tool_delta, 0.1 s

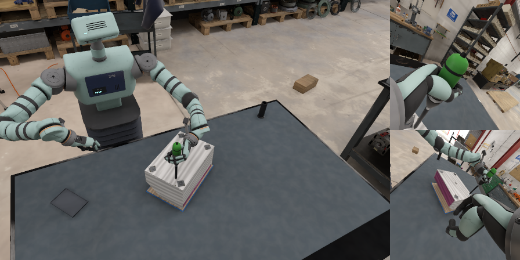R -392 855 751, 0 98 20, 100 -1 7, 4, tips 15 27 91, 15 52 91, 6 37 62. L -68 817 689, -92 22 -33, -35 -6 93, 0, tips 12 -34 103, 17 -39 104, 4 -37 101. Base. Camera 1151, 4 69 72, 100 -5 0

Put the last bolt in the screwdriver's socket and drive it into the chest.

R500500500500500500499t500500500i500500500m500500500 L499495496500500500500t507482492i498520488m500501499 B500500500
